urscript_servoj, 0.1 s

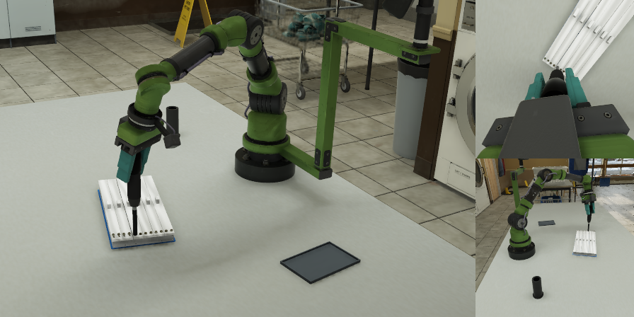R joints -42 39 -19 67 -31 88 62, 479 211 939, 15 -25 -96, -86 -51 0, 36. Camera 950 1445 1538, -47 -79 -40, -87 50 3
servoj([-0.7270, 0.6838, -0.3300, 1.1744, -0.5428, 1.5364, 1.0840])
rq_move(156)

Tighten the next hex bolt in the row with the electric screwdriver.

servoj([-0.7267, 0.6879, -0.3288, 1.1825, -0.5383, 1.5257, 1.0909])
rq_move(255)
